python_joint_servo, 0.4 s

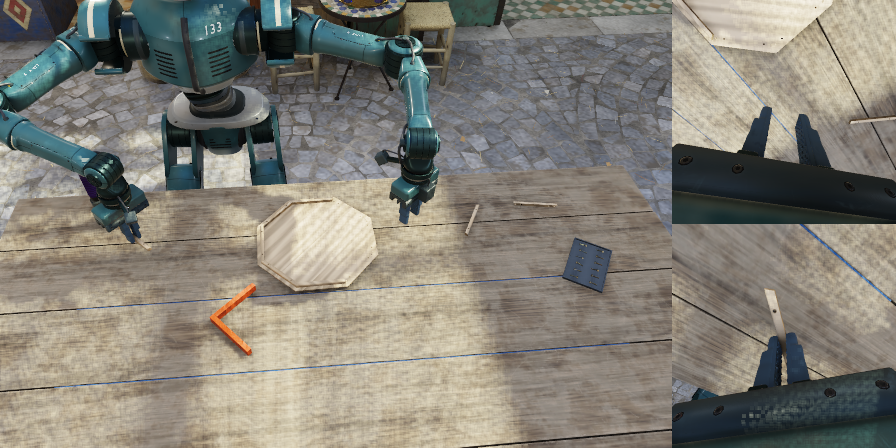R joints 82 43 -96 105 -99 80 18, 438 -168 113, 1 1 -100, 72 -70 0, 8. L joints 86 66 -89 73 -91 88 -133, 493 487 184, 0 0 -100, -64 77 0, 30. Torso joints 399. Base. Camera 1292 240 1064, -66 6 -75, 9 100 0
right.servo_j([1.423, 0.748, -1.682, 1.836, -1.732, 1.390, 0.310])
right.gripper.move(0.008)
left.servo_j([1.504, 1.154, -1.548, 1.277, -1.586, 1.529, -2.329])
left.gripper.move(0.030)
torso.move(0.399)
base.move(0.000, 0.000, 0.000)

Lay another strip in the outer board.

right.gripper.move(0.000)
base.move(0.001, 0.041, 0.000)
